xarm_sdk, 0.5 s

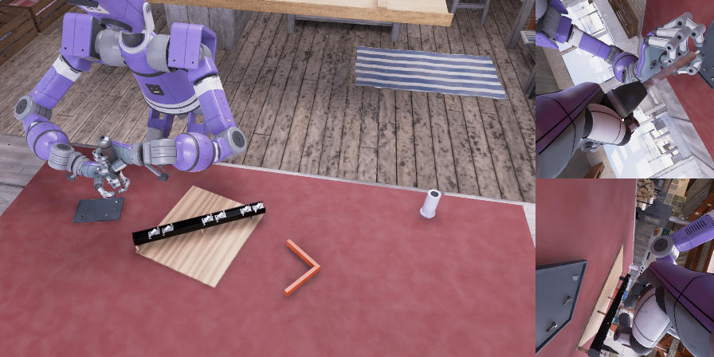R 485 40 78, 66 66 -34, -71 70 -1, 3, tips 18 34 106, 18 60 108, 7 44 71, -10 41 64. L 542 29 238, 67 -71 -22, 73 68 3, 0, tips 36 -65 102, 19 -36 71, 6 -35 70, -9 -31 65. Base. Camera 1317 710 1082, -70 -15 -70, -21 98 -1
right.set_servo_cartesian([485.3, 39.7, 77.9, -178.3, 69.9, -133.1])
right.set_gripper_position(24)
right.move_thumb(17.7, 34.1, 106.5)
right.move_index(18.1, 59.7, 107.7)
right.move_middle(6.6, 43.9, 71.2)
right.move_ring(-9.8, 41.5, 63.6)
left.set_servo_cartesian([541.9, 28.7, 237.8, 173.3, 77.5, 126.2])
left.set_gripper_position(0)
left.move_thumb(36.3, -65.4, 101.9)
left.move_index(19.5, -35.6, 70.7)
left.move_middle(5.6, -35.2, 70.0)
left.move_ring(-9.1, -31.1, 65.1)
base.move(0.0, 0.0, 0.0)

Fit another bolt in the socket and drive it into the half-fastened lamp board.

right.set_servo_cartesian([499.6, 19.1, 67.3, -174.8, 40.6, -131.3])
right.set_gripper_position(415)
right.move_thumb(15.4, 3.2, 123.2)
right.move_index(15.0, 91.2, 125.1)
right.move_middle(6.6, 43.9, 73.2)
right.move_ring(-9.8, 40.8, 65.5)
left.set_servo_cartesian([544.4, 145.3, 233.3, 162.3, 77.3, 133.6])
left.move_thumb(33.8, -71.6, 98.2)
left.move_index(21.5, -43.6, 55.7)
left.move_middle(5.6, -42.2, 54.9)
left.move_ring(-10.6, -42.1, 52.1)
base.move(0.0, 0.1, 0.0)
